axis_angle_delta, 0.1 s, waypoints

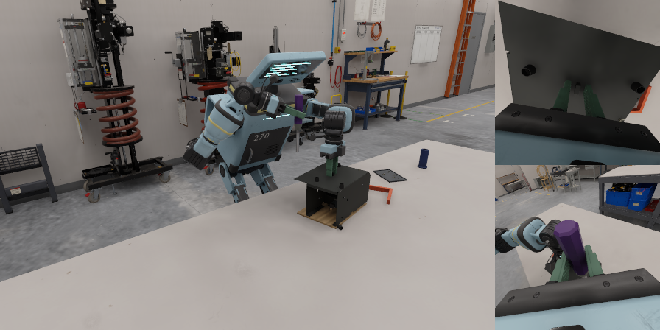R 567 -203 416, 53 76 -38, 82 -57 0, 28. L 583 -46 166, 0 0 -100, -22 97 0, 25. Base. Camera 1352 -924 624, -79 50 -35, 54 84 -4

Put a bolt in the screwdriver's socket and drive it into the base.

right position: -0.1 0.0 0.0; rotation: -0.60 -0.69 0.41 0.2; gripper: 0.0
left position: 0.2 0.5 2.0; rotation: -0.01 0.00 1.00 4.7; gripper: 2.3
base: 0.0 0.0 0.1
